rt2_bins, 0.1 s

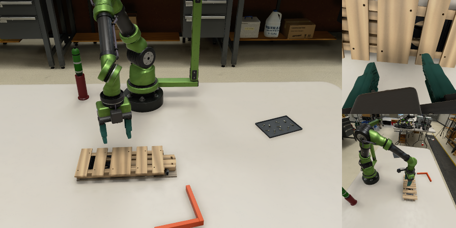R 383 -62 112, 0 -1 -100, 32 -95 1, 65. Camera 1177 86 723, -83 2 -56, 3 100 0

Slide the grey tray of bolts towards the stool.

0 122 146 130 128 129 140 71
